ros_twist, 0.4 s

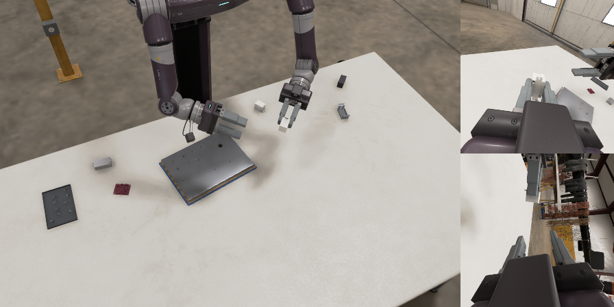R 635 -93 272, 60 76 -24, 14 19 97, 52. L 647 64 245, 66 -71 -26, -71 -70 9, 23. Base. Camera 1346 -468 1193, -55 27 -79, 42 91 2

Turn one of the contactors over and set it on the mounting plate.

right_twist: {linear: {x: -0.164, y: 0.077, z: -0.021}, angular: {x: 0.13, y: -0.09, z: 0.88}}
right_gripper: {position: 0.052}
left_twist: {linear: {x: -0.179, y: -0.097, z: 0.005}, angular: {x: -0.09, y: -0.21, z: -1.00}}
left_gripper: {position: 0.000}
cmd_vel: {linear: {x: 0.000, y: 0.000}, angular: {z: 0.000}}
